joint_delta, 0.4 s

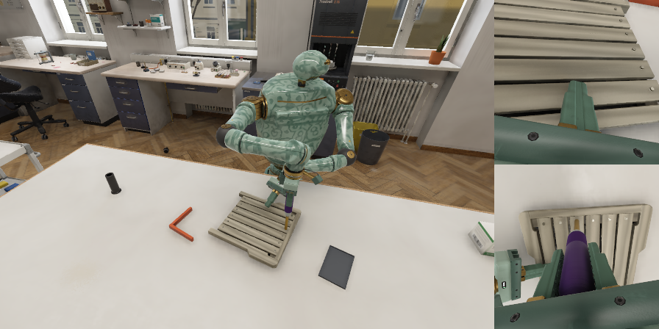R joints 102 37 -85 84 -129 117 -50, 575 -212 196, 1 1 -100, 86 -52 0, 30. L joints 61 -5 -90 87 26 -58 -114, 435 -247 42, 46 -69 -56, -83 -56 0, 0. Torso joints 249. Base. Camera 1166 -516 823, -79 18 -58, 22 97 0

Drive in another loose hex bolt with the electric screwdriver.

R494500500495502495497490 L501497497491507502496501 B500500500
